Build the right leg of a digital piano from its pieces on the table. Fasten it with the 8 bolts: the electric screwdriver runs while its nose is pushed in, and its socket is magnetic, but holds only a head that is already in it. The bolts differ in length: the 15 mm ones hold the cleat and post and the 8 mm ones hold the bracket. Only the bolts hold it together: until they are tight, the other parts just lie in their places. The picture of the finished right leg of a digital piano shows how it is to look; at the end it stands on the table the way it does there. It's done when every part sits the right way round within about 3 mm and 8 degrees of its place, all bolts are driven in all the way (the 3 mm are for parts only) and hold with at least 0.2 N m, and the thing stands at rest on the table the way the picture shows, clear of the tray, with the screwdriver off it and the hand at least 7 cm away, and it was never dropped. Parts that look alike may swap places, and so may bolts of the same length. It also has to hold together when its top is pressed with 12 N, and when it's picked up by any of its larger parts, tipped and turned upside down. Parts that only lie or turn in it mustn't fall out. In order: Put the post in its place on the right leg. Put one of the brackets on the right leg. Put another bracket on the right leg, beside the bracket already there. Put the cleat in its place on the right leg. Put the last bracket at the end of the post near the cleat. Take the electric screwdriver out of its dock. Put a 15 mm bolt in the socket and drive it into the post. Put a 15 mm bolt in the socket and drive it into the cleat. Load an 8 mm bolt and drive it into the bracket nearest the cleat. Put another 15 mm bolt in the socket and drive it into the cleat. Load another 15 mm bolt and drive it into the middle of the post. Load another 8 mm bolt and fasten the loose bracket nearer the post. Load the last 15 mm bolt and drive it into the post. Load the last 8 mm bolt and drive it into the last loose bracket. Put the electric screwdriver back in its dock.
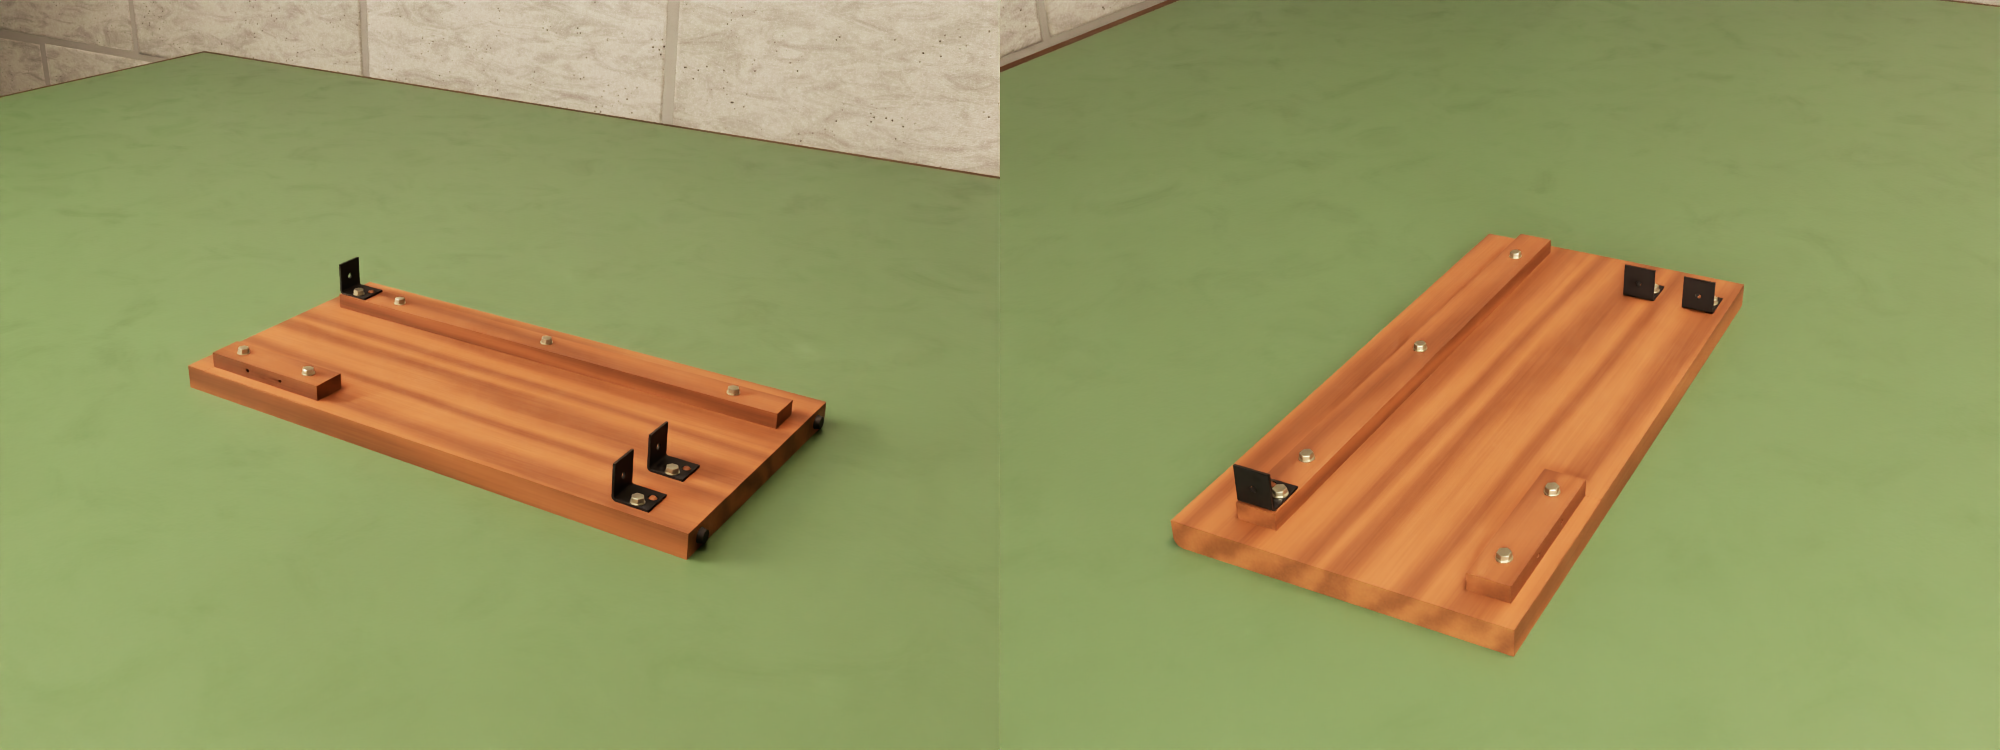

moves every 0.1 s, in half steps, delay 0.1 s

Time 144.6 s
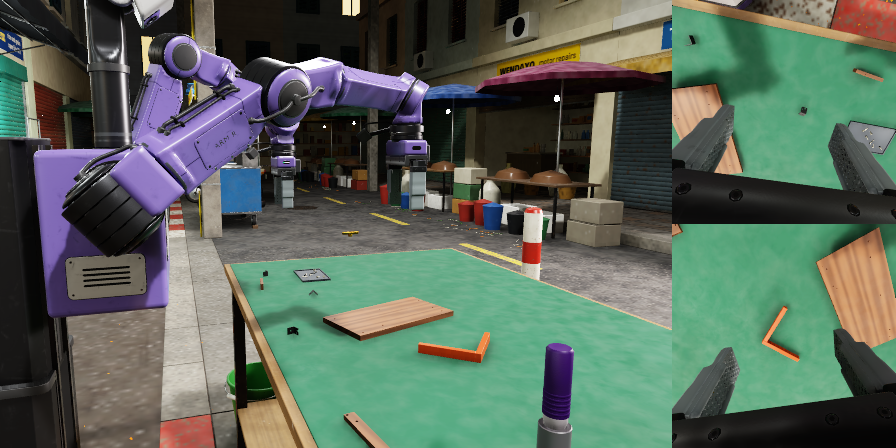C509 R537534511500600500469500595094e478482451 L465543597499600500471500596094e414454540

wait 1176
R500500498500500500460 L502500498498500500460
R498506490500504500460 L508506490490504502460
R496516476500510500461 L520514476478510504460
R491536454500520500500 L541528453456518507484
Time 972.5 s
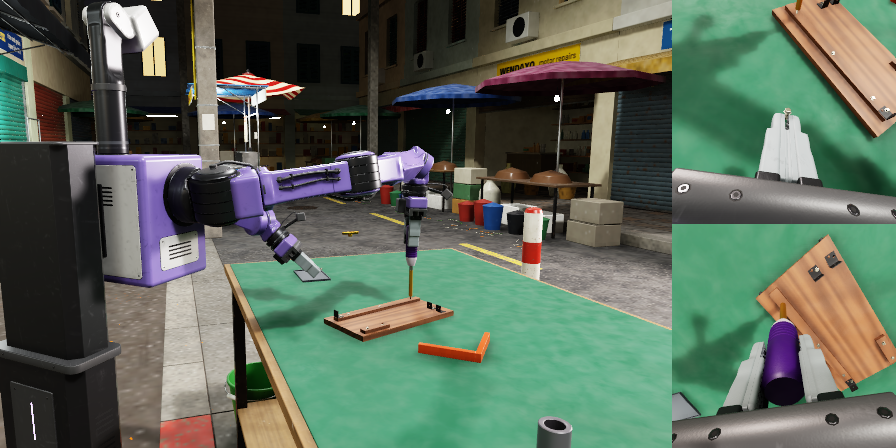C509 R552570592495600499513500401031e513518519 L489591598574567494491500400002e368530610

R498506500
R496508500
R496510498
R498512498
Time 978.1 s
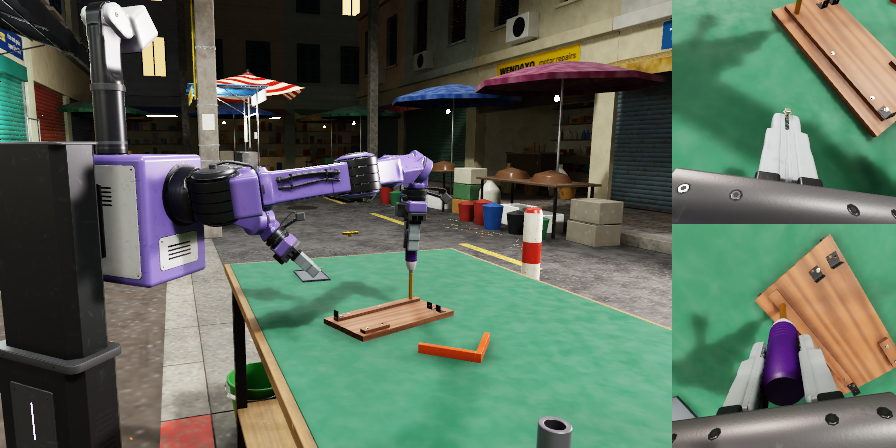C509 R552573592496600499513500401031e513518520 L488591597574567494491501400002e368530610

R500500502
R500498500
R500498500
hold
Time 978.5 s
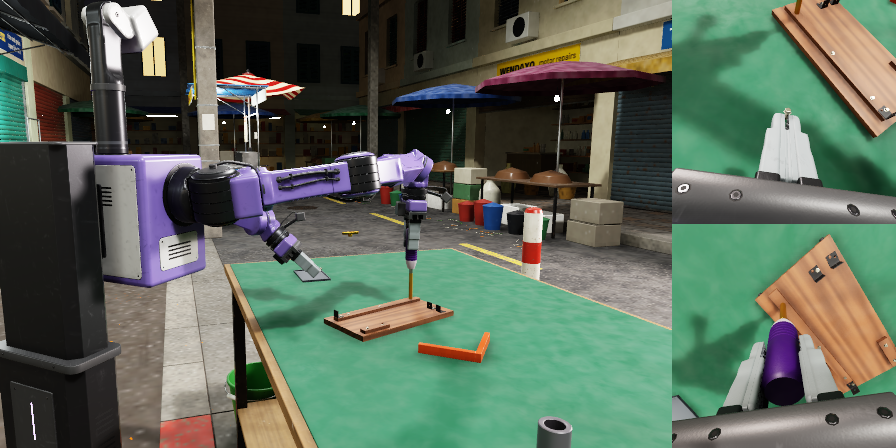C509 R552572592495600499513500401031e513518520 L489591597574567494491500400002e368530610

hold
hold
hold
hold
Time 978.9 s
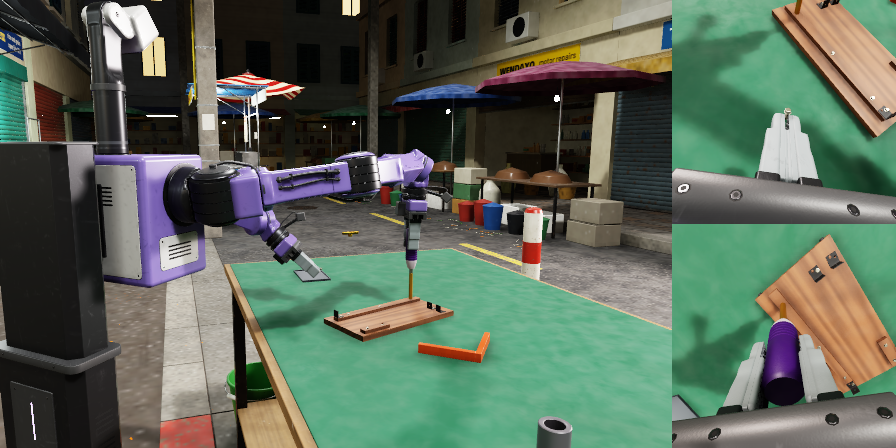C509 R552572592495600499513500401031e513518520 L489591597574567494491500400002e368530610

hold
hold
hold
hold
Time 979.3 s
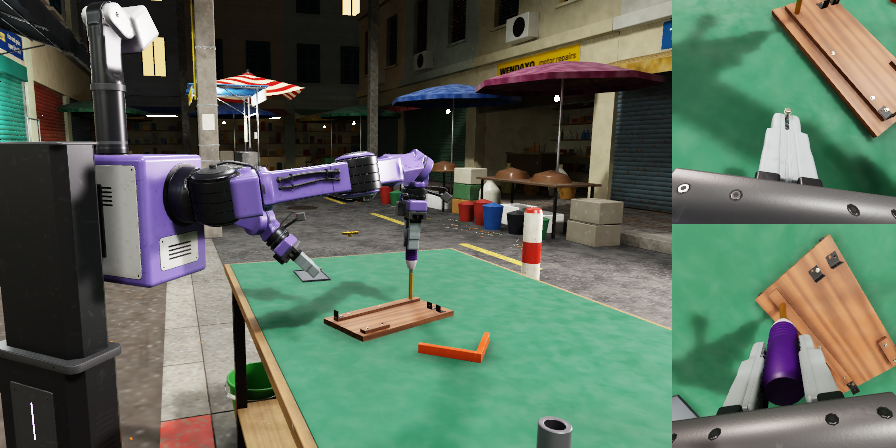C509 R552572592495600499513500401031e513518520 L489591597574567494491500400002e368530610

hold
hold
hold
hold
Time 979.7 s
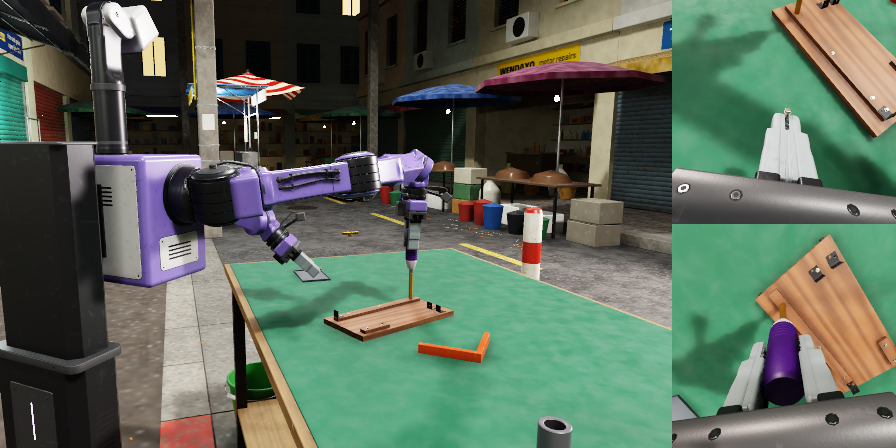C509 R552572592495600499513500401031e513518520 L489591597574567494491500400002e368530610

hold
hold
hold
hold
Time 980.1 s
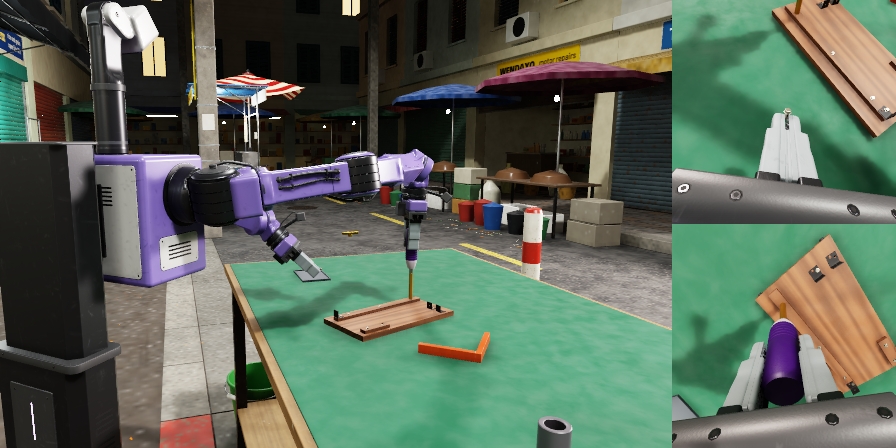C509 R552572592495600499513500401031e513518520 L489591597574567494491500400002e368530610

hold
hold
hold
hold
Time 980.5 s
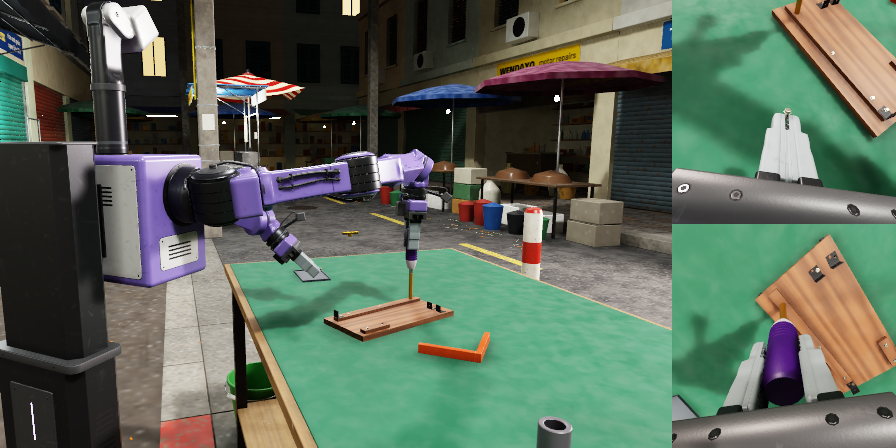C509 R552572592495600499513500401031e513518520 L489591597574567494491500400002e368530610

hold
hold
hold
hold
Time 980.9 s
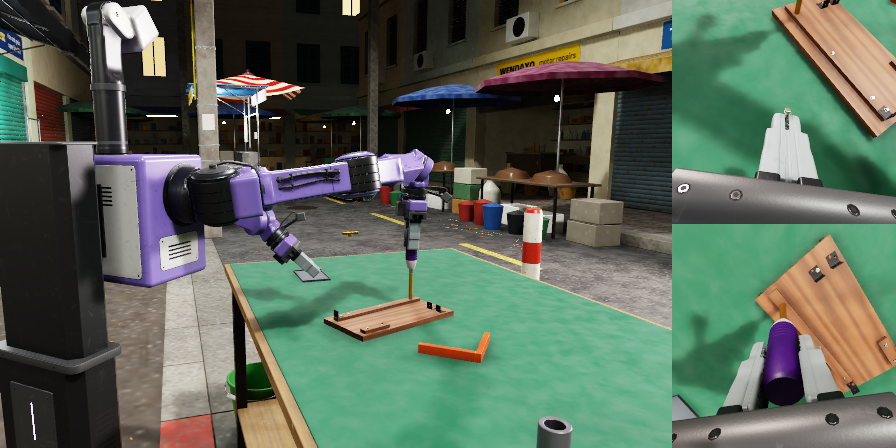C509 R552572592495600499513500401031e513518520 L489591597574567494491500400002e368530610

hold
hold
hold
hold
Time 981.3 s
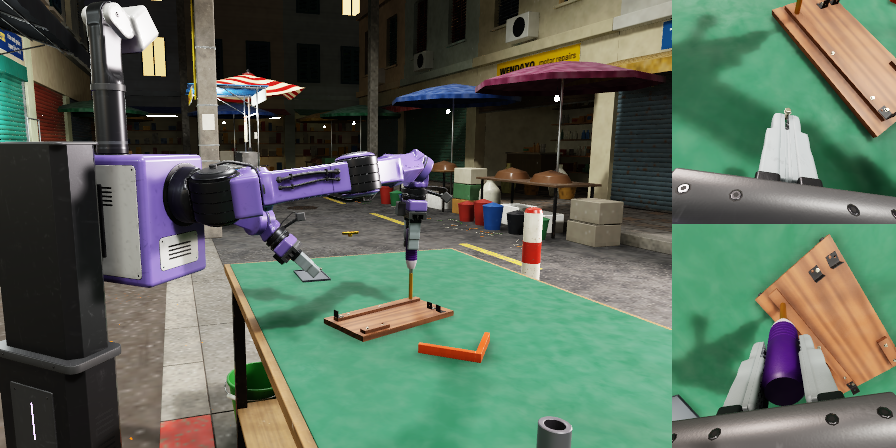C509 R552572592495600499513500401031e513518520 L489591597574567494491500400002e368530610

hold
hold
hold
hold
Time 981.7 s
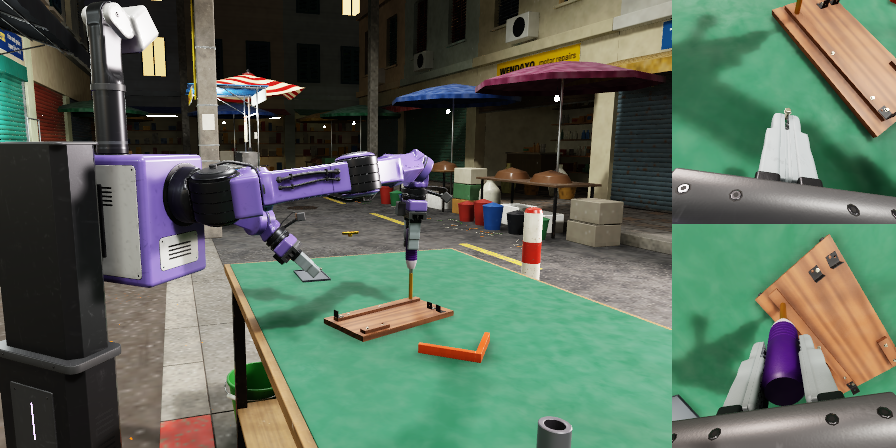C509 R552572592495600499513500401031e513518520 L489591597574567494491500400002e368530610

hold
hold
hold
hold
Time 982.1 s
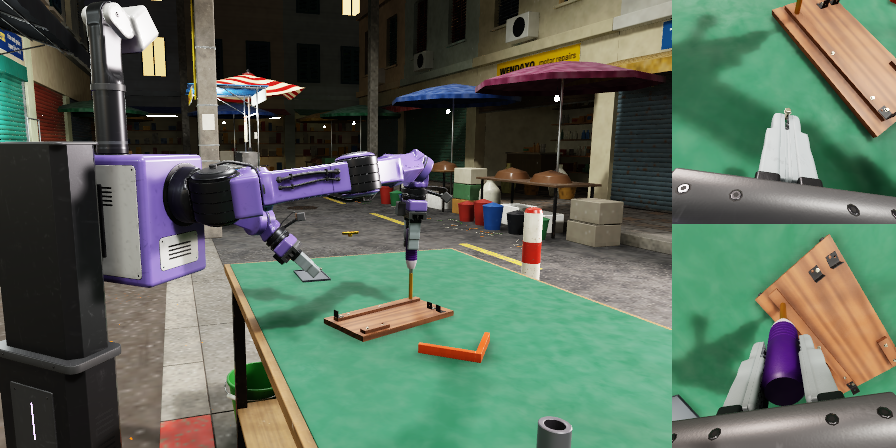C509 R552572592495600499513500401031e513518520 L489591597574567494491500400002e368530610

hold
hold
hold
hold
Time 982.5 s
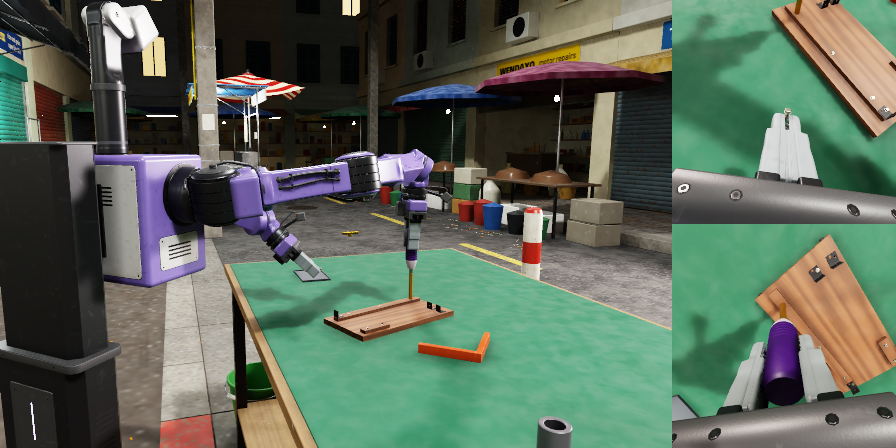C509 R552572592495600499513500401031e513518520 L489591597574567494491500400002e368530610

hold
hold
hold
hold
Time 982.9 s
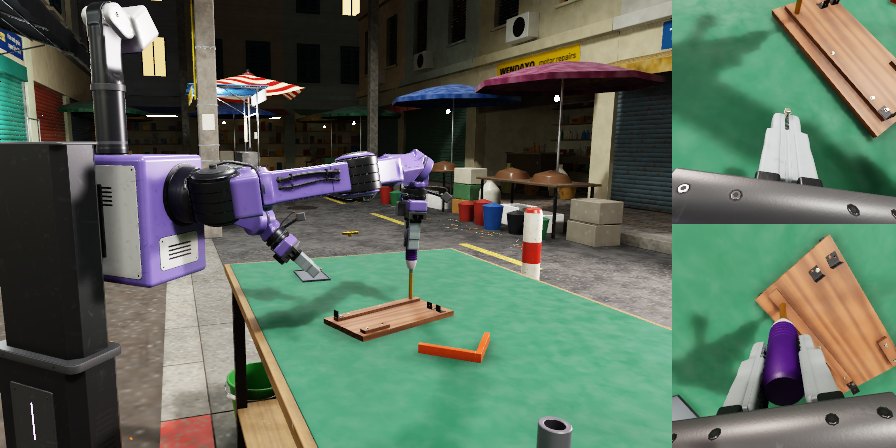C509 R552572592495600499513500401031e513518520 L489591597574567494491500400002e368530610

hold
hold
hold
hold
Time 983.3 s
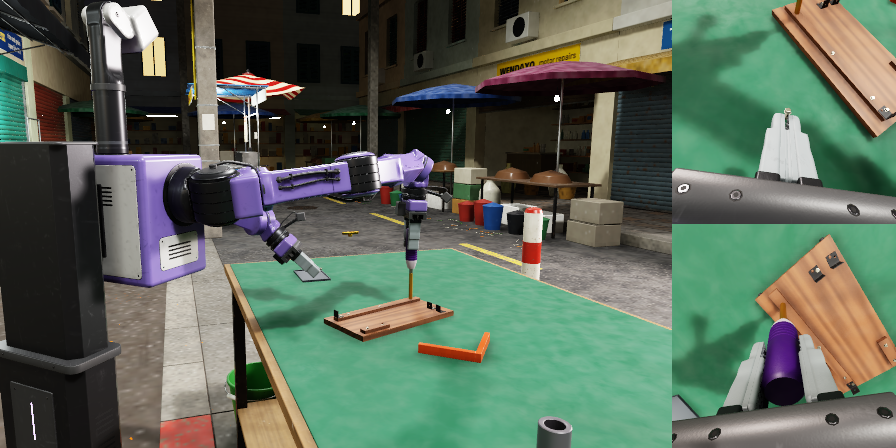C509 R552572592495600499513500401031e513518520 L489591597574567494491500400002e368530610

R500500498502500502500
R500500490506500504500
R504500480514500506500
R507502466524500510500
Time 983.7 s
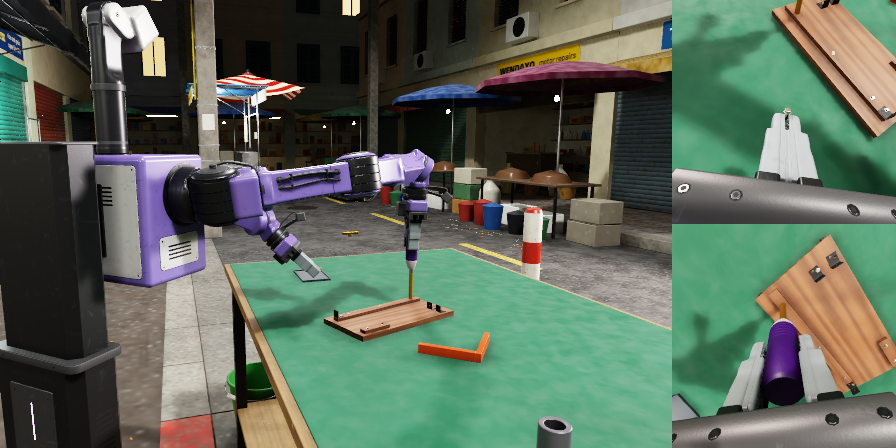C509 R552572591495600502513503401031e514518516 L489591598574567494491500400002e368530610

R509506456532500512500
R513510448538500513500
R513516446538500513500
R513518446538500515500
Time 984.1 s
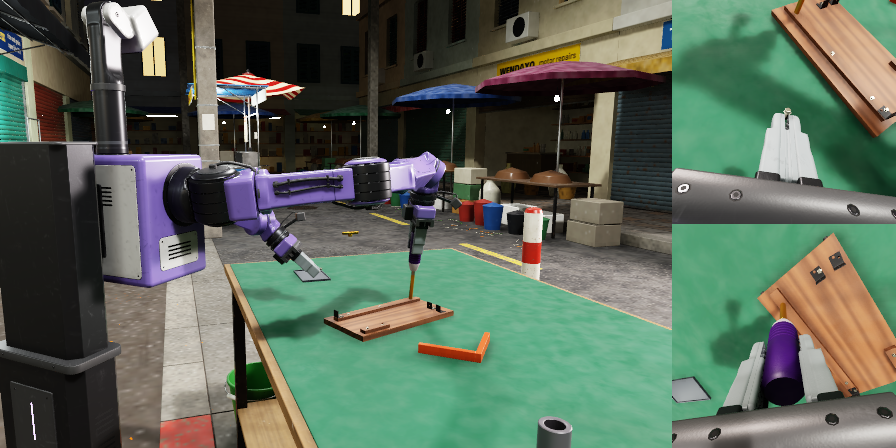C509 R554573583489596524513525404031e517521498 L489591597574567494491501400002e368530610

R513516450534500513500
R511508456530500512500
R509498466520500510500
R506486478512498506500
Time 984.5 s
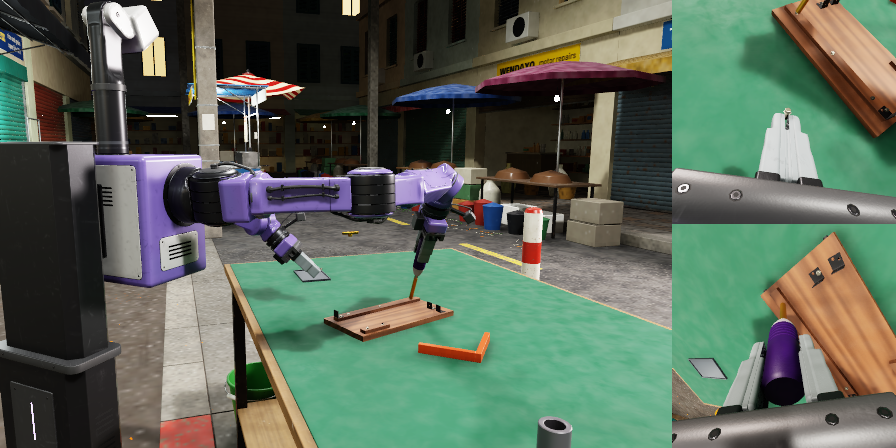C509 R556575576482589542510544411031e517525485 L489591597574567494491500400002e368530610

R504482490
R500486496
hold
hold
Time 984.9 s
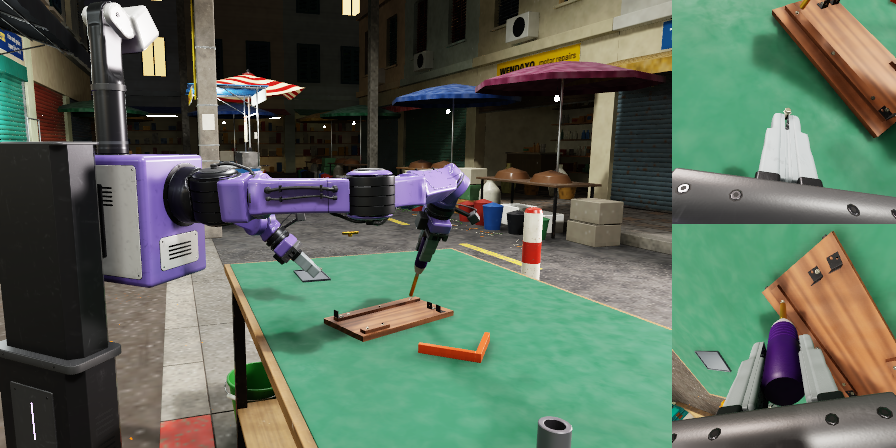C509 R557573574481588544510546412031e517525483 L489591598574567494491500400002e368530610

R500496500
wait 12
R498494500
R496486500
R488470504498500502500
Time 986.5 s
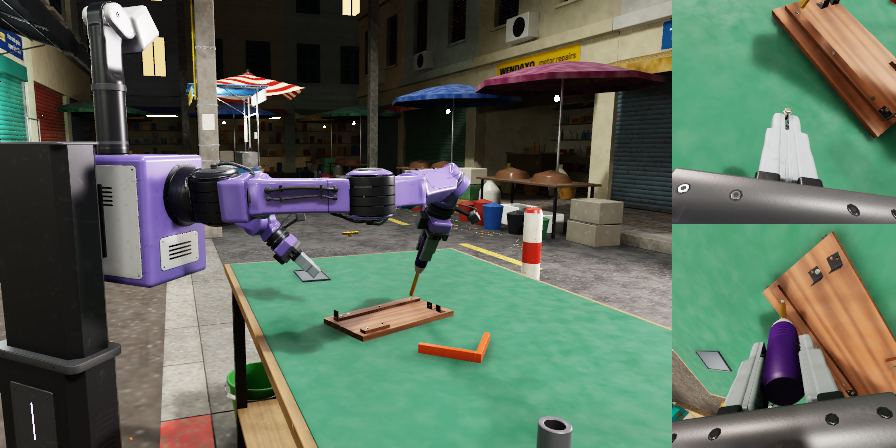C509 R557572574481588544510546412031e517525483 L489591598574567494491500400002e368530610

R472454512494496506500
R446444527488492512500
R417442541480488518500e505486550
R393446552476484522500
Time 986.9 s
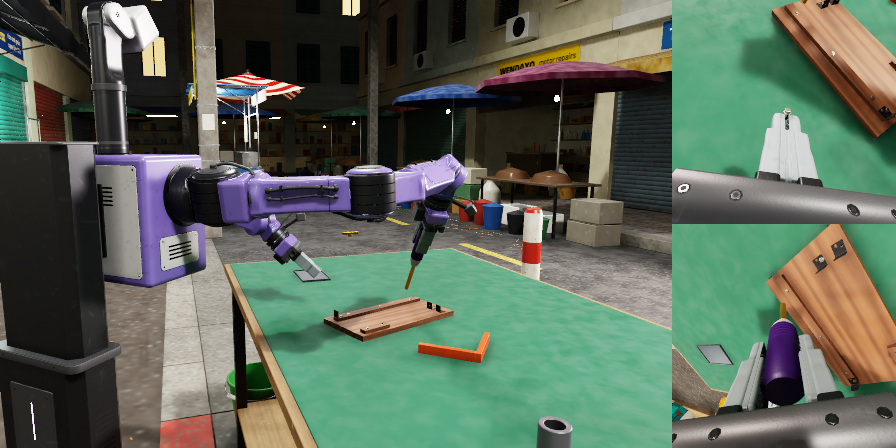C509 R552566577476589540510543410031e517522487 L489591597574567494491501400002e368530610

R377450560472482524500
R373452562472482524500
R373452562470482526500
R379452558472482524500
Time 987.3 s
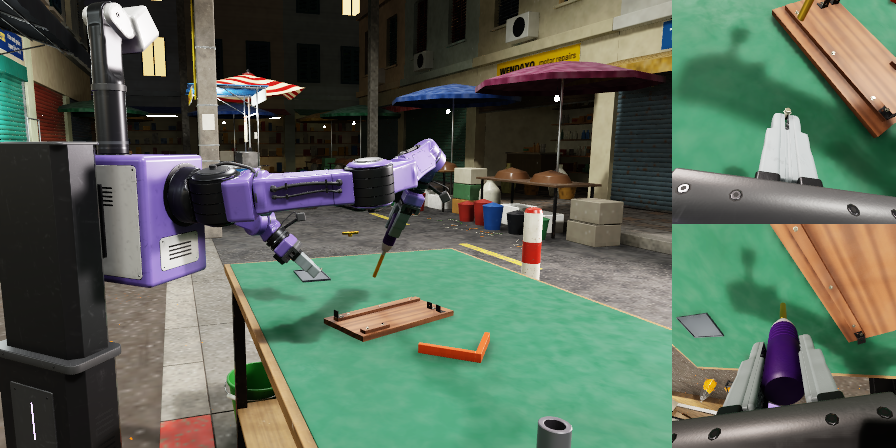C509 R532557586461589523514531406031e517519500 L489591598574567494491500400002e368530610

R387452554474484524500
R407458545478486520500
R430468533484490514500e483486560
R456480521490494508500
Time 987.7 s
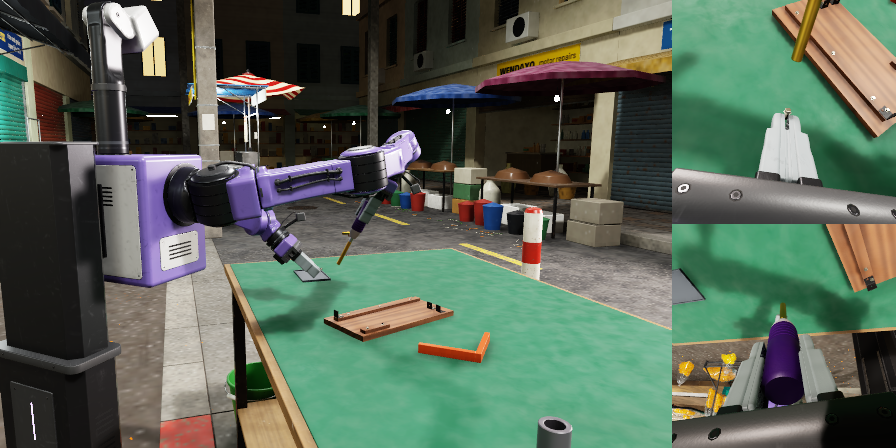C509 R515550594449586506520519404031e514514514 L489591598574567494491500400002e368530610

hold
hold
hold
hold
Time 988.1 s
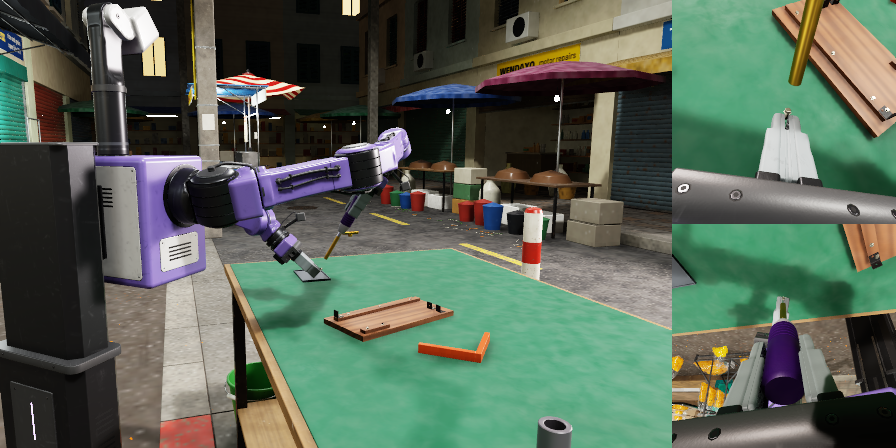C509 R511549596447585503521516404031e513514516 L489591598574567494491500400002e368530610

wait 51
R496504500
R492510502
R488524500
R486532498500500502500
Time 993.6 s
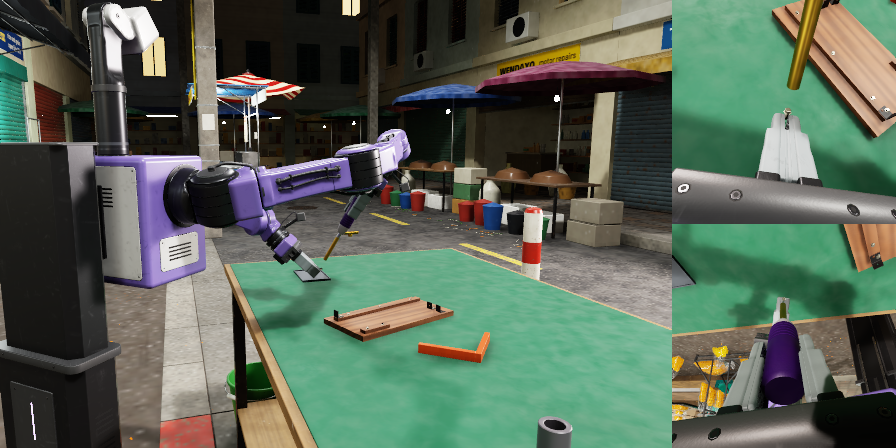C509 R510550597447585503521516404031e513514516 L489591598574567494491500400002e368530610

R488532498
R492522498
hold
R496504500498504500500 L498498500
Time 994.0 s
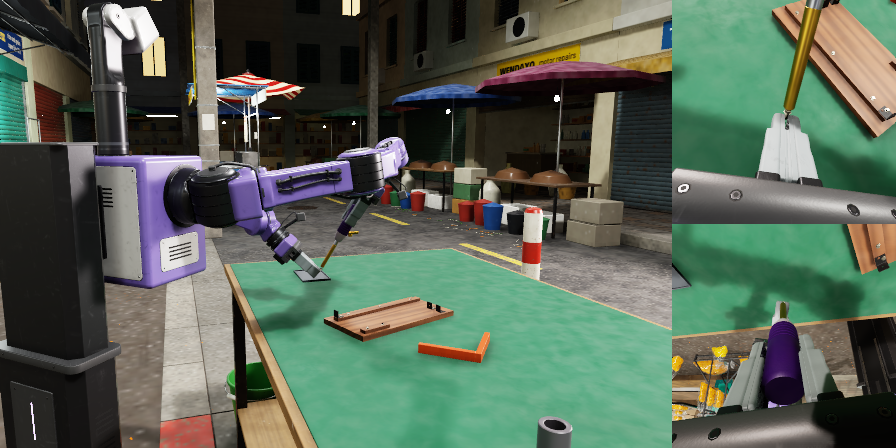C509 R508555596446584503521516404031e514516515 L489591598574567494491500400002e368530610

R498500504482530500500
R496500508460562503500
R496498508444588503500
R498498506438598503500e496480506
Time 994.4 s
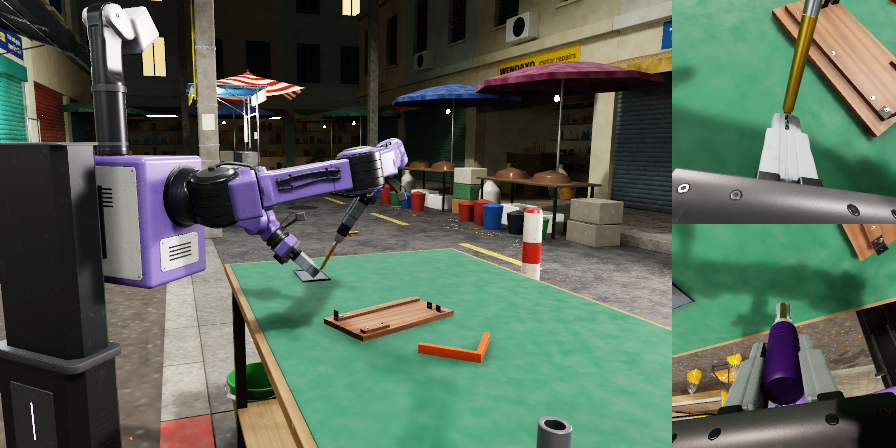C509 R508555597446584503494499400031e513514515 L489591598574567494491500400002e368530610

R502500504438600503500
R506504504442594505500
R506502504472544502500
R498498502512480500500
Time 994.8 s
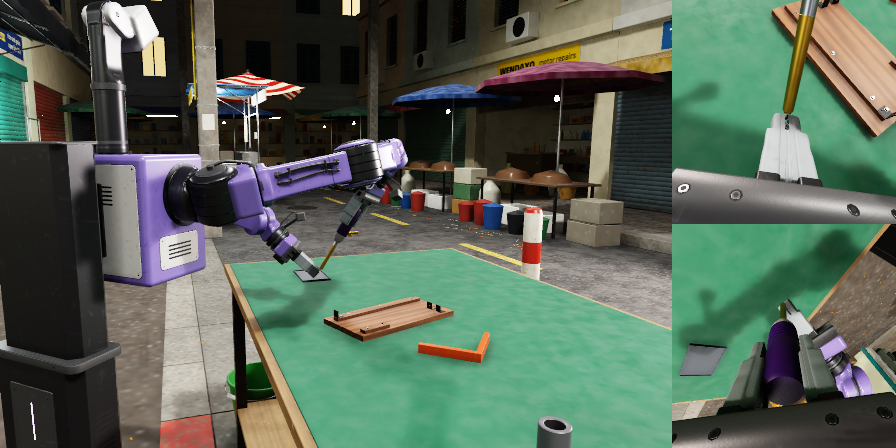C509 R509556598446584503447469421031e513511516 L489591597574567494491501400002e368530610

R494496496546428495500
R490496488560404495500
R496496484564398497500e510528484
R500500486560404497500
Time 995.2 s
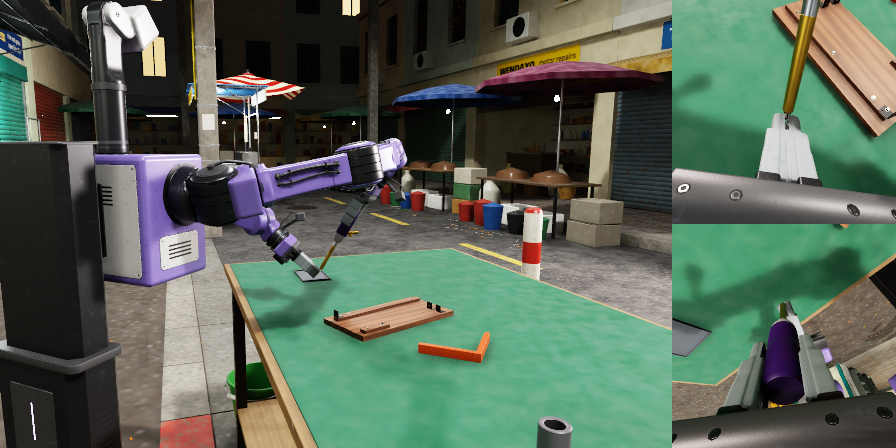C509 R508555597447585503489497401031e514514515 L488591598574567494491500400001e368530610

R502502494526458500500
R498502504484524502500
R498500510450576503500
R496498510436600503500
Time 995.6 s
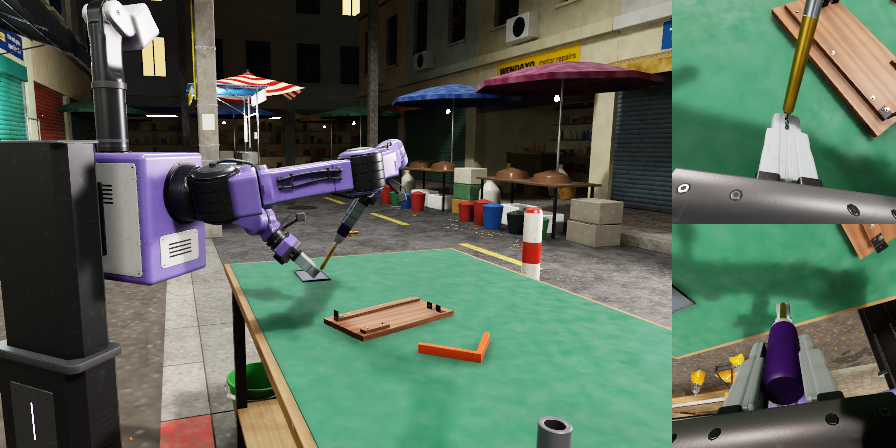C509 R508556597446584503493499400031e514514515 L489591597574567494491500400002e368529609

R500500510432608505500
R502502508434606505500e490482512
R502502504460564503500
R498500502492512500500
